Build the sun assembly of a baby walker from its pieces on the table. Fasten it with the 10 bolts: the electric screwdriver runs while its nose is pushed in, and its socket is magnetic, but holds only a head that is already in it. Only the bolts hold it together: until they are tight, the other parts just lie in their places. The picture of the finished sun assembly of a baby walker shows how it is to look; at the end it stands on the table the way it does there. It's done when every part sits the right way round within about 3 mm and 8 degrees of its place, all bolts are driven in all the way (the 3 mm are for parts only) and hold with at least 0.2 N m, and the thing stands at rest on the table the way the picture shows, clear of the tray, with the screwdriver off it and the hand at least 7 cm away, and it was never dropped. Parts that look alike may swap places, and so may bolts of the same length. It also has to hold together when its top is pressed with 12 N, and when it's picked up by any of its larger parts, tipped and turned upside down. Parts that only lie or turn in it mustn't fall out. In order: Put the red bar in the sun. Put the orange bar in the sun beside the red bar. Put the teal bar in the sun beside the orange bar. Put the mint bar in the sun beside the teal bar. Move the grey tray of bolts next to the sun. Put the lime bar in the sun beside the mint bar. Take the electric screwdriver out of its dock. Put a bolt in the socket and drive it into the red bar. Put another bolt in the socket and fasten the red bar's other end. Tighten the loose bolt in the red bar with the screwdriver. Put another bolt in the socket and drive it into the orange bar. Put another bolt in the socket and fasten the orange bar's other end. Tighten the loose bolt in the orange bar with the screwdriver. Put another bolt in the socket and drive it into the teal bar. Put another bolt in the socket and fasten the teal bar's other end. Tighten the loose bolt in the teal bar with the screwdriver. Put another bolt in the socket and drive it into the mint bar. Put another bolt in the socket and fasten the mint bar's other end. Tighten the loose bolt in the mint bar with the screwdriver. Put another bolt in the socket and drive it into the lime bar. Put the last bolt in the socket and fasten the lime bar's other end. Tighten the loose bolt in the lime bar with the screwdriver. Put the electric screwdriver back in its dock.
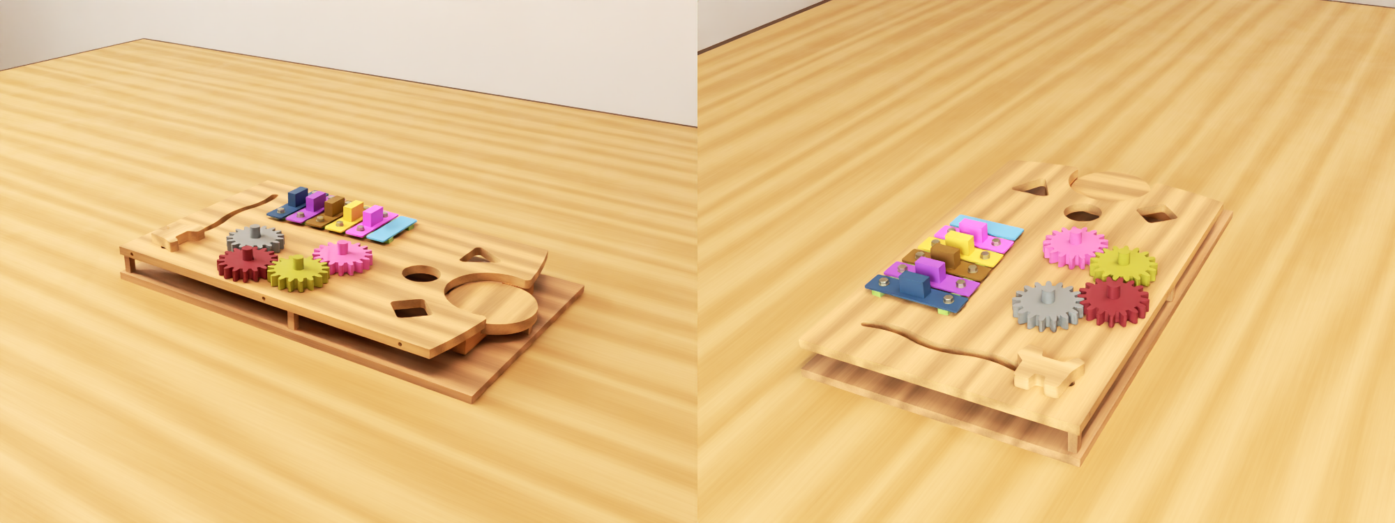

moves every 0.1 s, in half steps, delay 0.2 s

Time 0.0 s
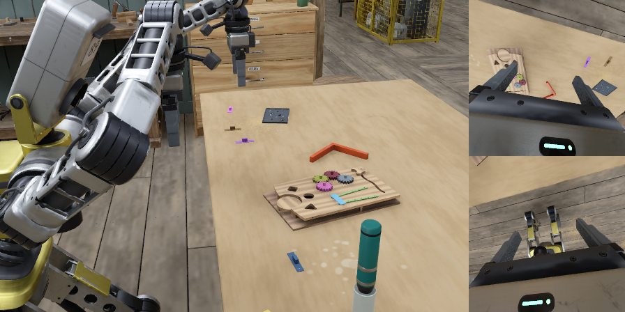C526 R464593469500600500510500400110e451572406 L497598571501600500490500599110e434575587

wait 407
R503502500
R514514499e498500496
R527530500500498500500e495500490
R541544499500496500500e494500492
R551552499500496500500e497500495
R564562500500496500500e506508500
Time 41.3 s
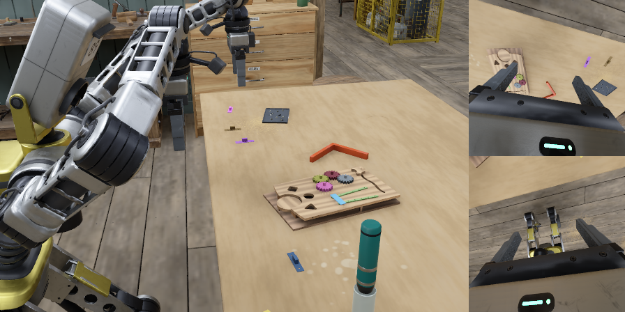C526 R470599469500600500511500401110e450572405 L496598571501600500490500599110e434576587

R571568498500496500500
R574572498
R572572499501496498500
R572570499e528530511
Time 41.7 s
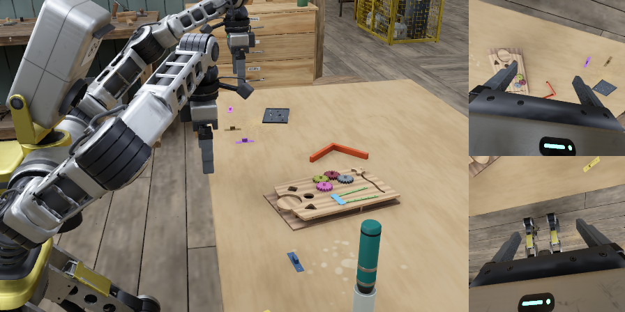C526 R483612469499600500514500401110e454577406 L497598571501600500490500599110e434576587

R571570498498496499460
R569570497498496499460
R566570497501496498460
R566572497501496498460
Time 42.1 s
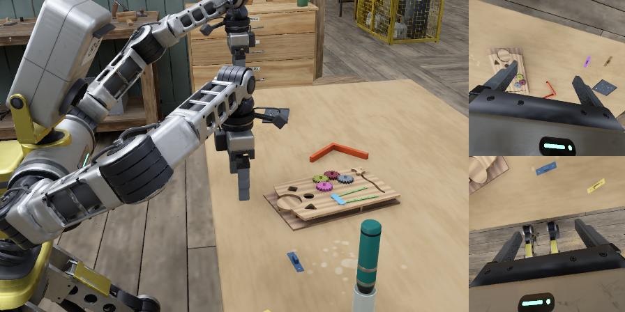C526 R498627469499600500517500401074e461584409 L496598571501600500490500599110e434575587

R567572500500496500477
R565572499500496500500
R559570496500496497500
R549566498500496497500
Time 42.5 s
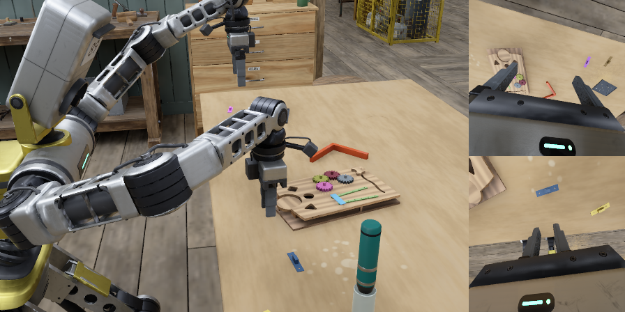C526 R513643468499600500520500402026e467594415 L497598571501600500490500599110e434575587

R540560500501496498500
R526552501500496500500e510522516
R514544499
R506530500
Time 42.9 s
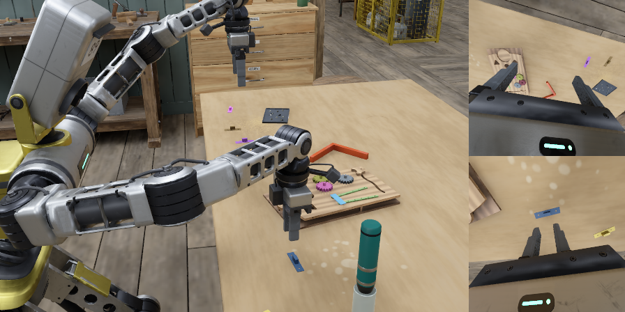C526 R524659467499600500523500403026e470601420 L497598571501600500490500599110e434575587

R501520498
R500510500
R499506502
R499504502
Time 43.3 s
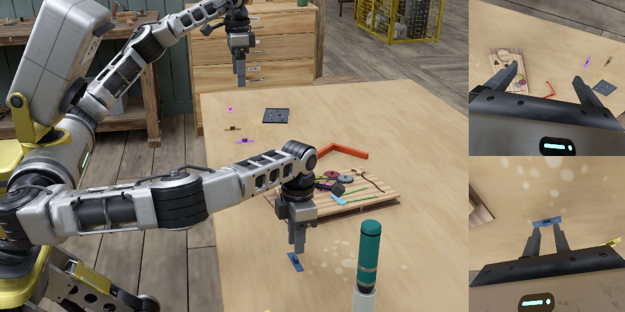C526 R524664467500600500524500403026e471603420 L497598571501600500490500599110e434575588

hold
hold
R500500500
hold
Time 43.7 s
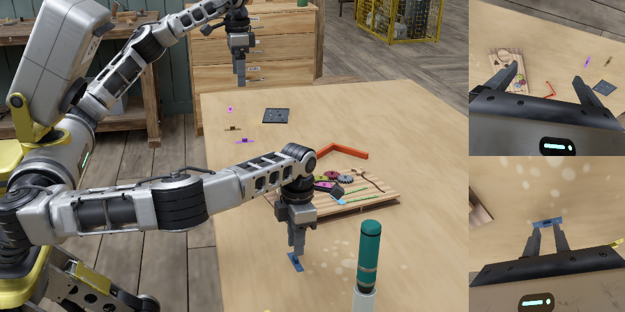C526 R524665468500600500524500403026e471603420 L497598571501600500490500599110e434575588

hold
R500500500500498500500
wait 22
R500502500
R500514500
R498526499
R498528499
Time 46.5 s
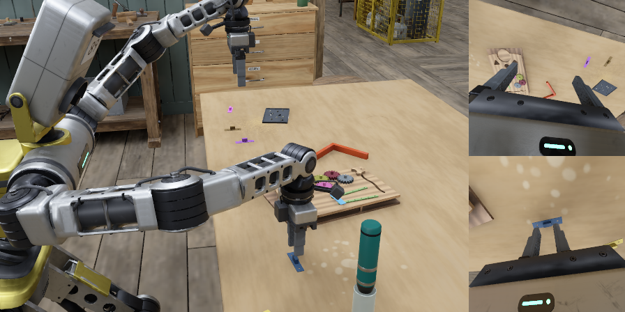C526 R524665468500600500524500403026e471604420 L496598571501600500490500599110e434575588

R498524499
R500516500
R502510501
R502506501
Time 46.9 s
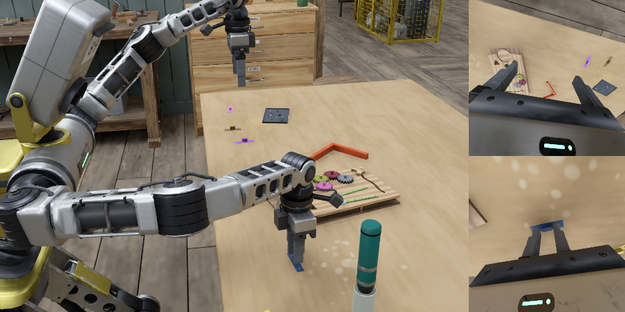C526 R524671467500600500524500403026e471606419 L497598571501600500490500599110e434575588

R500504500
hold
R501502498
R501502498
